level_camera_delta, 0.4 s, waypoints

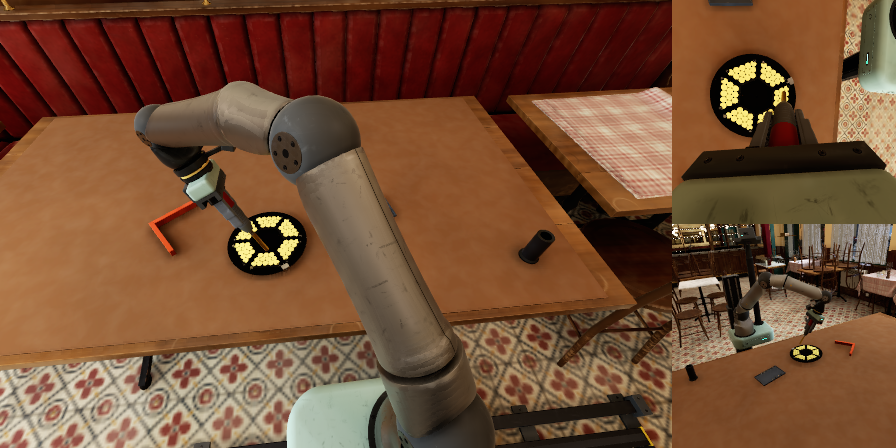R -219 500 436, 42 89 -16, 23 -28 -93, 30. Base. Camera 652, 0 77 64, 100 0 0

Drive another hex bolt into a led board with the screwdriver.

R605528572524514454470 B500500500
